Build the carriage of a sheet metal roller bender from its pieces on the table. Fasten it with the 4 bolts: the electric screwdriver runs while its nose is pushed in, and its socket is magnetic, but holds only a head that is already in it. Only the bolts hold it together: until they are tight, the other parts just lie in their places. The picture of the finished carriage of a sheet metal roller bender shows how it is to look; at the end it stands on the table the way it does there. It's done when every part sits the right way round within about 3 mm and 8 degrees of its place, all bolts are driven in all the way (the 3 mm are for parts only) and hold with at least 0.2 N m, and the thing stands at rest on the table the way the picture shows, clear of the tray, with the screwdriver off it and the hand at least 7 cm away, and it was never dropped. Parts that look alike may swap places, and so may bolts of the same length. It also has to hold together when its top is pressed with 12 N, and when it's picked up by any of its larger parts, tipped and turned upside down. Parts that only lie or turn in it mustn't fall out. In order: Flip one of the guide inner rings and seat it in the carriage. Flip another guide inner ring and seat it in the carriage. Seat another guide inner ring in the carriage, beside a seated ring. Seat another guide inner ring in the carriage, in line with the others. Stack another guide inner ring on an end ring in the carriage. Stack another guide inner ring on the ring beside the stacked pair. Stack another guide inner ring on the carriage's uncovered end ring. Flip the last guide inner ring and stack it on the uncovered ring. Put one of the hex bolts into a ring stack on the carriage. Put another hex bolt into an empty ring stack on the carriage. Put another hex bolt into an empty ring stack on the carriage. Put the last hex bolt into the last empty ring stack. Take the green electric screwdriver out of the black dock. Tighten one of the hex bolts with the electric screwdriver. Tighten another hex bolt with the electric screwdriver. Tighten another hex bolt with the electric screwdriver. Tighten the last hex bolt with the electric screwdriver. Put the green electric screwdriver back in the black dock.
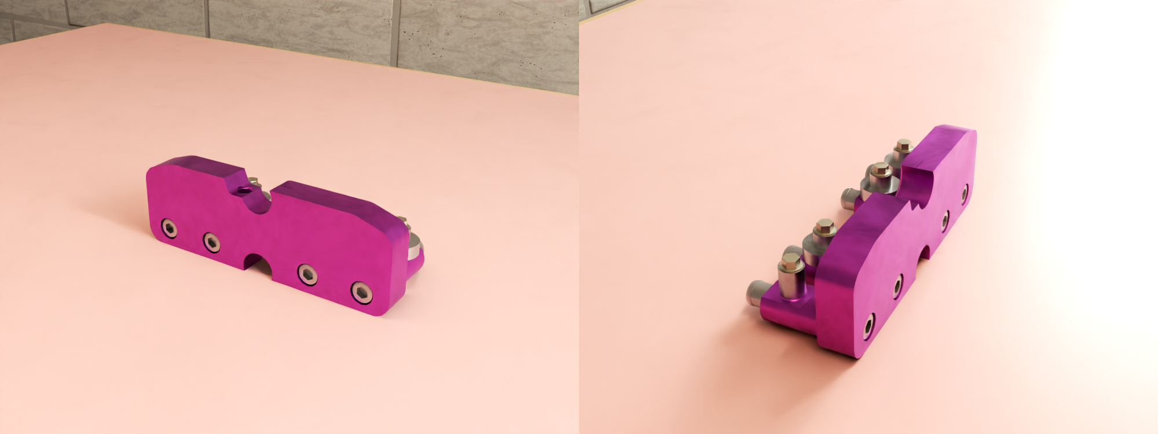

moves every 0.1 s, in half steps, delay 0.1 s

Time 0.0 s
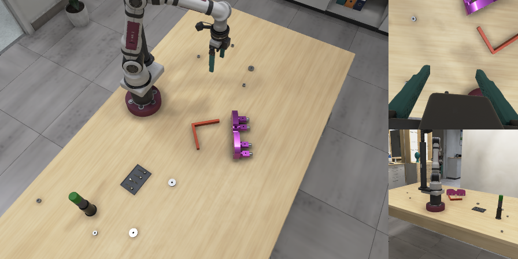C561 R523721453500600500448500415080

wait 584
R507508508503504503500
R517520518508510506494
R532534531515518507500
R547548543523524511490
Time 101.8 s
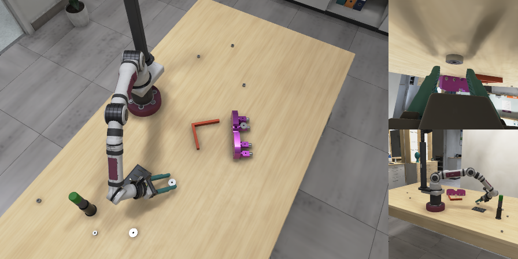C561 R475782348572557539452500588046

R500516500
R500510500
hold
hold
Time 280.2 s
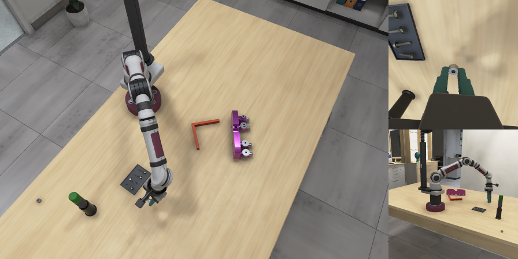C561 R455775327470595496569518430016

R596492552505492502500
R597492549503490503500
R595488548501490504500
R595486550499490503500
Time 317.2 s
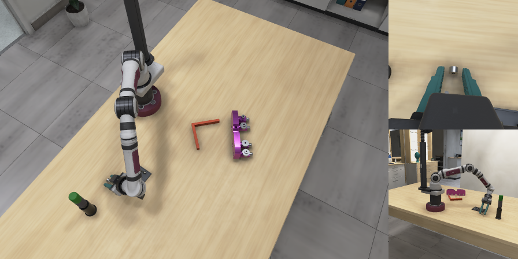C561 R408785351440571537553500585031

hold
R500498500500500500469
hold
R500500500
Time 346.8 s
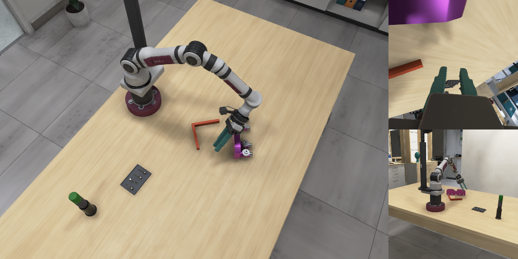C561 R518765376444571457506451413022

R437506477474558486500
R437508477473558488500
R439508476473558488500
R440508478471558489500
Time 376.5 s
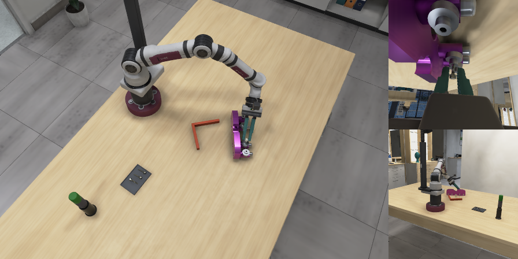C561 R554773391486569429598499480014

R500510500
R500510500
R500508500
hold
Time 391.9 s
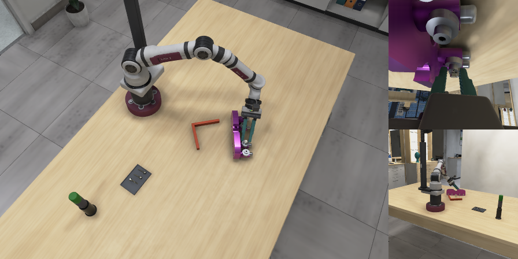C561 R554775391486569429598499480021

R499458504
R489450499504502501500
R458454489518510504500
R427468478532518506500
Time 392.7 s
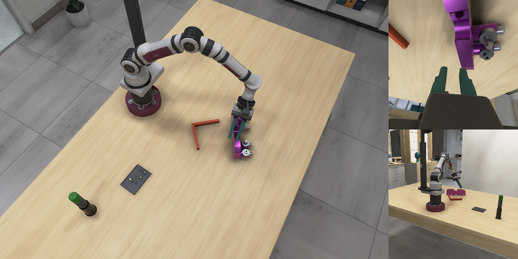C561 R536763386475585454593508465021

R404512467538536489500
R407512468537538485500
R407512470532540483500
R407512470529542480500
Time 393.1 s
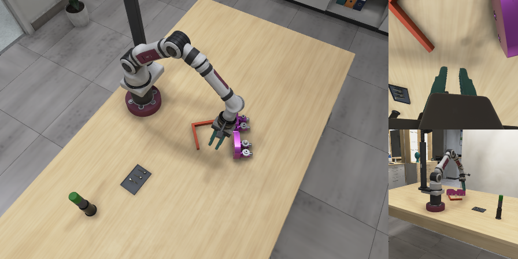C561 R515765379476596487583513446021

R406512473524546477500
R406512473522548478500
R407510470518548477500
R409510470512548475500
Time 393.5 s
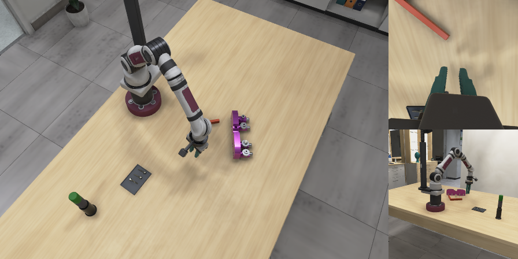C561 R495768373494599512563513423021

R412508471511552475500
R410508472509554476500
R407510470502554476500
R405512469499554477500
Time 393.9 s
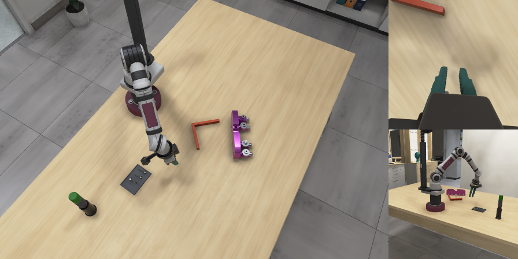C561 R476770366520596518531511406021

R406514471497554480500
R403514470494556483500
R402512468491556486500
R400512469490554489500
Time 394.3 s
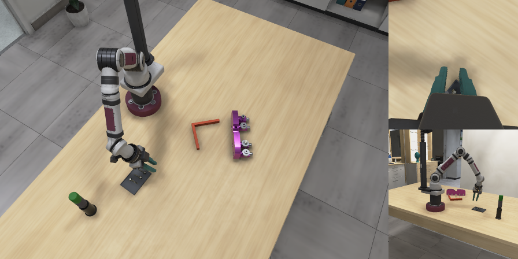C561 R455772359541591503492507401021

R405514469489550491500
R417520473488542496500
R448528484493526498500
R477530493496512501500
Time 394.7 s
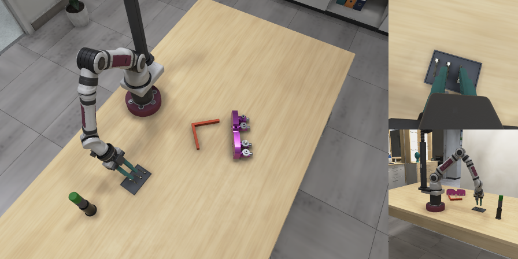C561 R435775353545587479456501410021

R492518496
hold
R500502500
hold
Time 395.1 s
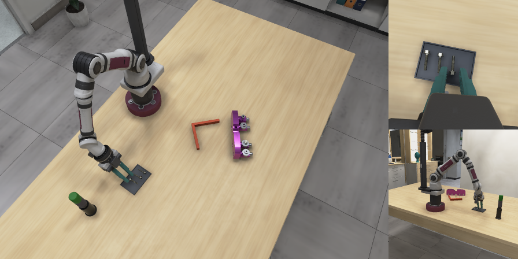C561 R431779351544586475451500413021

hold
hold
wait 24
R504508499
R508518497
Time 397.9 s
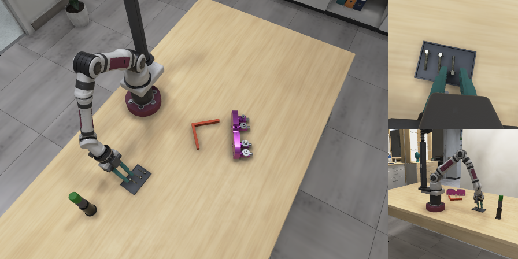C561 R431780352543587475451499413021

R508522499
R504518499
R500512500
R499508498
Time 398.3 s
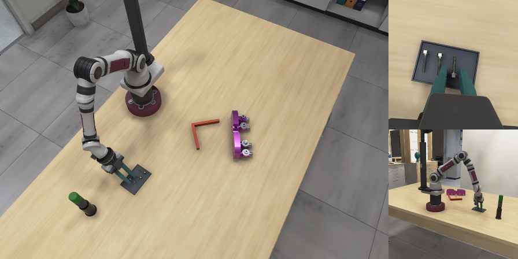C561 R433784351544587475451500413021

R499504498
R500502500
R500500500500500500480
R500500500
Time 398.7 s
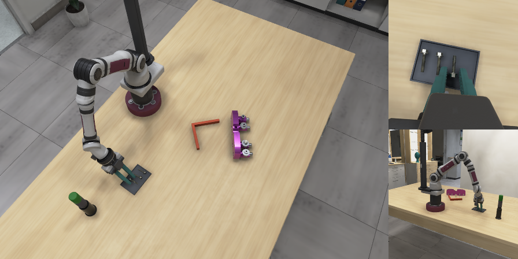C561 R433785351543587475451499413021

hold
hold
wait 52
R500496500
R500482500
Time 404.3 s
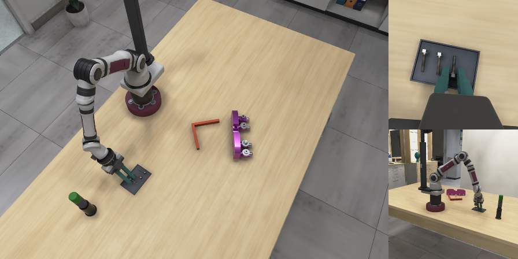C561 R433785351544587475451499413014

R508472504500494500500
R530474509503482501500
R555478513506468504500
R578476518508456506500
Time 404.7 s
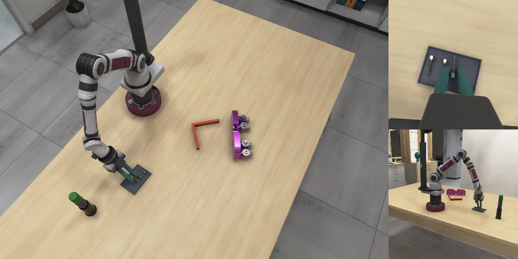C561 R437779352544587480460500409014

R593474519508446510500
R599476519506442513500
R599476519505440515500
R596474520503442520500
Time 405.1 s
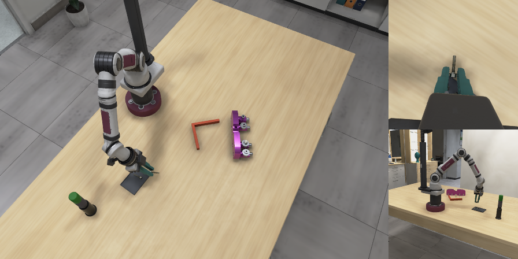C561 R457774357539592502499503400014

R593472519499442522500
R592474517497442522500
R591474518494444525500
R591474520490448527500
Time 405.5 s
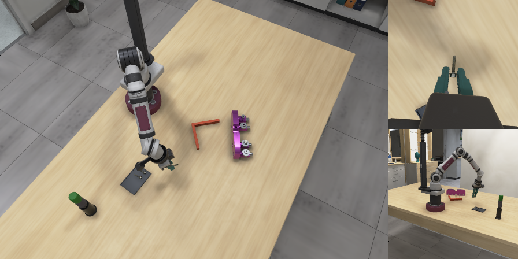C561 R477768361517598514541506409014

R589474520486450528500
R589476520484452527500
R590476522479454526500
R590476522475456525500
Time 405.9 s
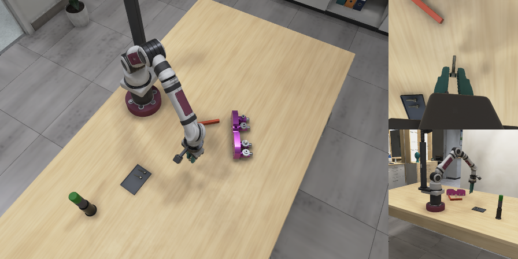C561 R497763366491600504570509429014

R589474520472458524500
R593476519469462521500
R596476520464464519500
R594474523462466517500
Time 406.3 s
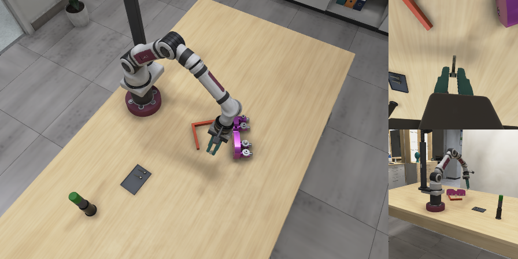C561 R517757370475594477587511452014

R596472522458470514500
R598472519455472509500
R598478519453474505500
R600492521453476499500
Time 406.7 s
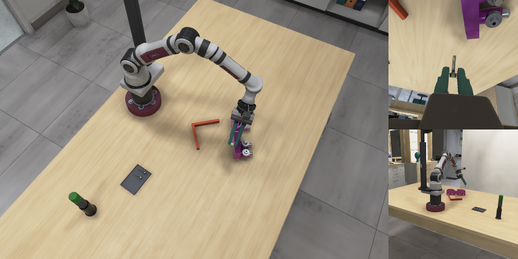C561 R538751375475578443595507469014

R587516519459480497500
R553554512473488496500
R522576503489494498500
R506568498
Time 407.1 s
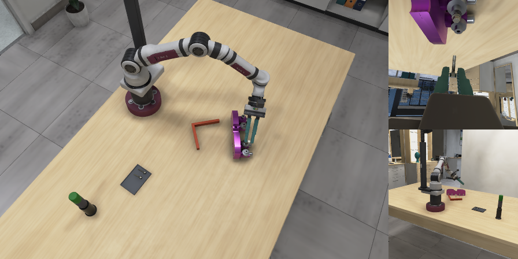C561 R553758379484561422598500479014

R499544498
R497520499
R497506499
R499502498500500500500
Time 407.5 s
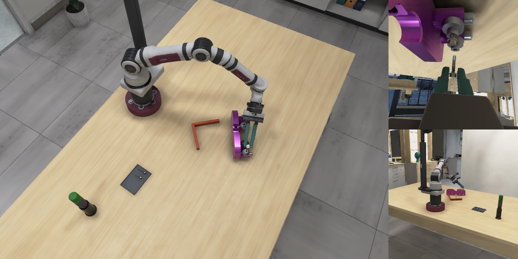C561 R553766379484561422598500480014

R499500498
hold
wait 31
R500506500
R500512500
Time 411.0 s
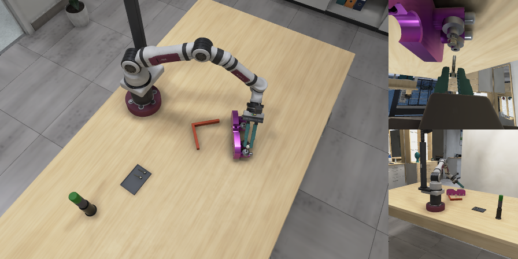C561 R553766378484561422598500480014

R500512500
R500508500
R500506500
R500506500
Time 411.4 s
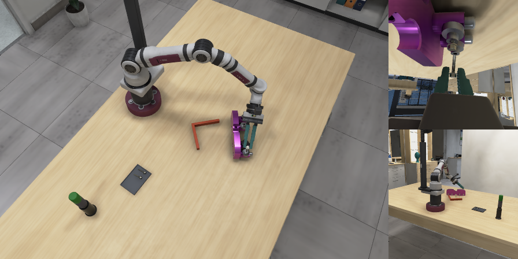C561 R553768378484561422598500480014

R500506500
R502504499
R502504499
R500506500
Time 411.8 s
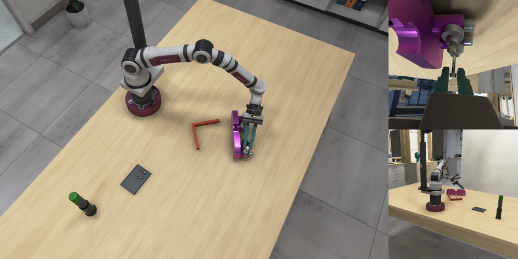C561 R553769378484561422598500480014

R500504500
hold
hold
hold
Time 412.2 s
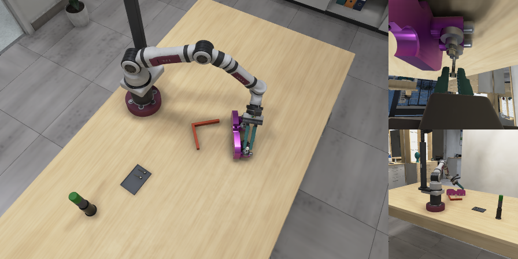C561 R554770378484561422598500480014

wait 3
R500502500
R500506500
R500508500
R501510502
R501510502
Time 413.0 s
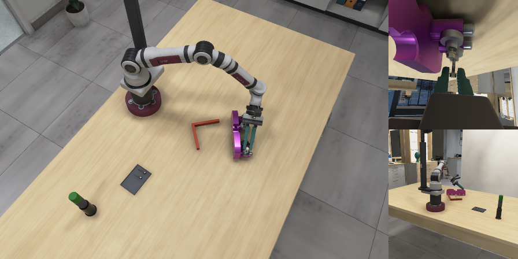C561 R554771378484561422598500480014

R500510500
R498510501
R498508501
R500508500
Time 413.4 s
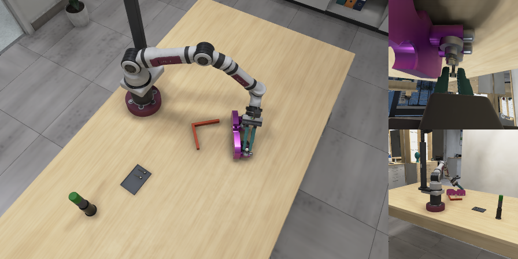C561 R553773379484561422598499480014

R500508500
hold
R500500500500500500514
R500500500500500500507
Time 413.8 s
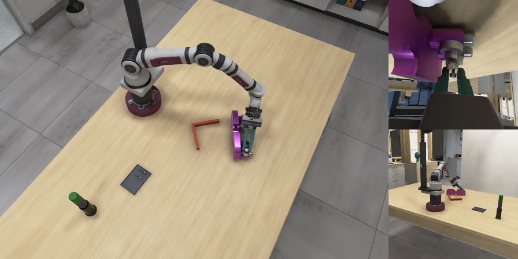C561 R553775379484561422598500480014

hold
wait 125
R501498502
R501490504
R503478508
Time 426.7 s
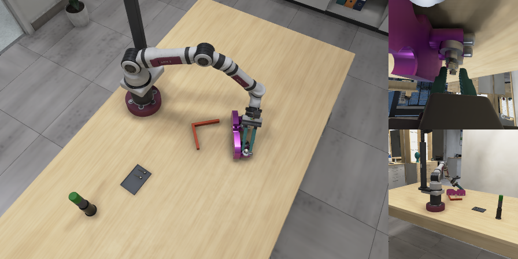C561 R553775379484561422598500480021

R502460506
R498446501499502498500
R475452496499520485500
R448466490497542472500
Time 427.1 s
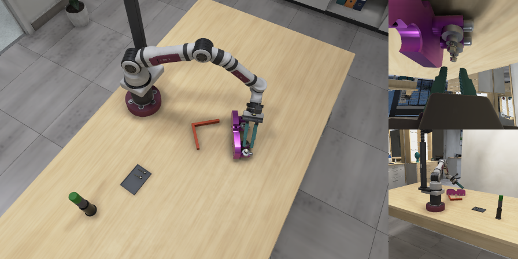C561 R554766380485561422598499480021

R435482488495552466500
R432498485494556464500
R432508485491558463500
R432510485490560463500
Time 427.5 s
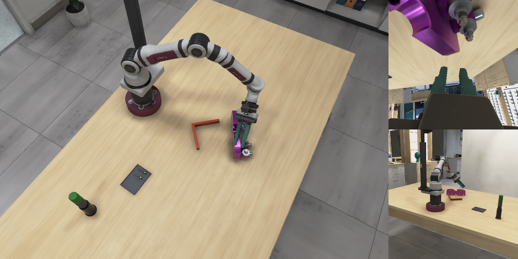C561 R541762377474564428582475448021

R432510485488560466500
R434508487485558469500
R435508488483560470500
R437508488483560470503
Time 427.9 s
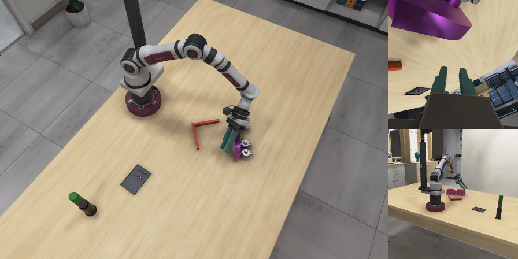C561 R527764374461567436543452424021

R437508488482560472500
R439508487480558473500
R439510487479558475496
R439508487480558477500
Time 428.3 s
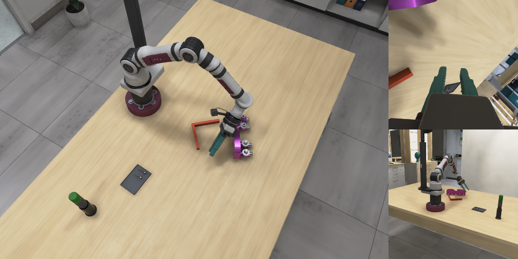C561 R514766371450569447495437423024

R440508487478560478500
R443508488476560479500
R445508487475560481500
R445506487475558481500
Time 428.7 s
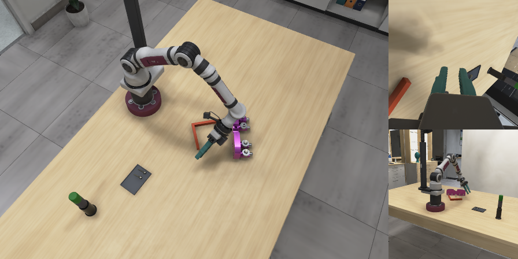C561 R501768368441570460453430446020

R445506487473558484500
R445506487474560486500
R445508487472560486500
R445506487471560489500
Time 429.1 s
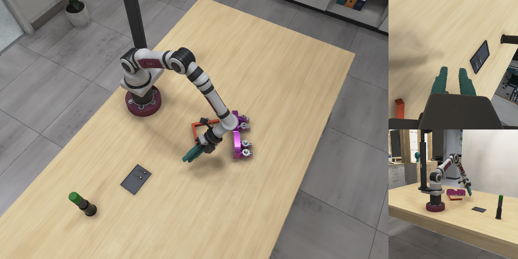C561 R488769365435572474428431488020

R446506489471560491500
R447508488471560491503
R447508488471560491500
R447506488470560493500
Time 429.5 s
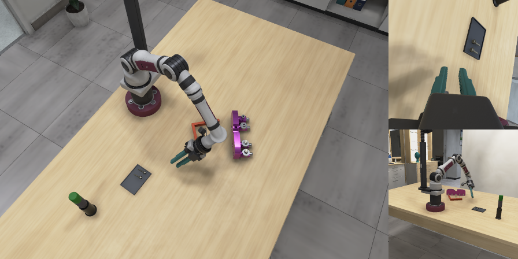C561 R476771362433573489429440537020

R450506490471558495496
R450508490472560497500
R450506490472560499500
R450506490470560500500
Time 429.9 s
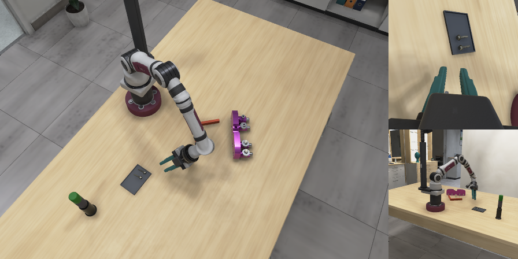C561 R464772359435576504453456576022

R449506488471560501500
R449506488471560501500
R450506490472560503500
R452506491472560503500
